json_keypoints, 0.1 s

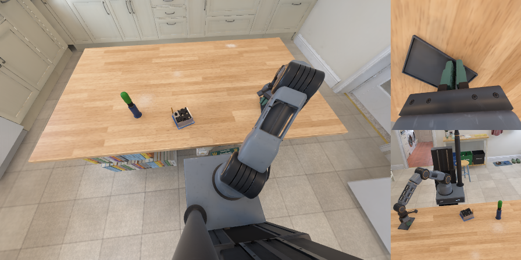R 485 -318 25, -7 13 -99, 87 49 0, 7. Base. Camera 4 159 654, 47 -5 -88, -11 -99 0
{"arm": {"points": [493.5, -334.5, 143.5, 472.8, -325.1, 24.9, 496.2, -311.8, 24.9]}, "base": [0.0, 0.0, 0.000]}

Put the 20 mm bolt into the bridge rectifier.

{"arm": {"points": [495.4, -325.9, 158.3, 475.1, -316.4, 40.0, 492.0, -305.8, 39.6]}, "base": [0.1, 0.0, -0.001]}
